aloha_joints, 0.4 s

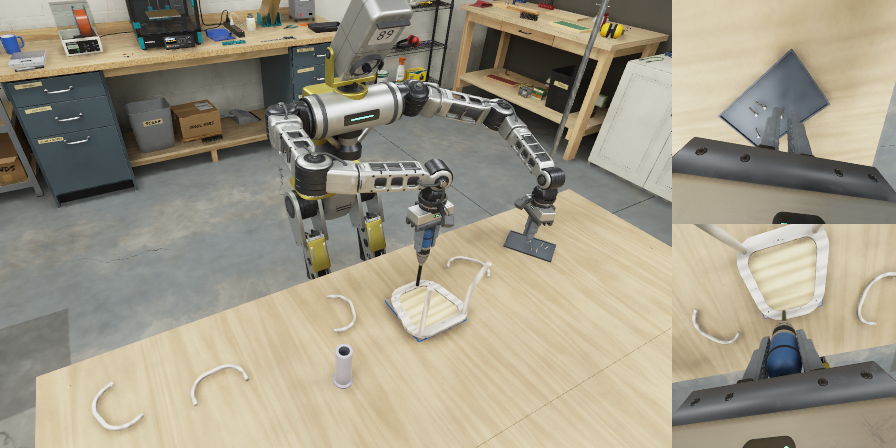R joints 91 13 -93 85 91 -87 72, 453 -1 179, 1 0 -100, 0 -100 0, 35. L joints 62 67 -80 77 85 -73 -103, 441 454 40, -1 -3 -100, -93 37 0, 11. Torso joints 405. Base. Camera 1118 -639 907, -70 39 -60, 48 88 2
[1.079, 1.165, -1.391, 1.338, 1.476, -1.271, -1.790, 0.10, 1.585, 0.224, -1.627, 1.478, 1.591, -1.520, 1.255, 0.32, 0.405, 0.000, 0.000, 0.000]

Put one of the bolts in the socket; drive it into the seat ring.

[1.080, 1.164, -1.391, 1.335, 1.477, -1.272, -1.792, 0.10, 1.575, 0.221, -1.633, 1.469, 1.589, -1.515, 1.250, 0.23, 0.405, 0.000, 0.000, 0.000]
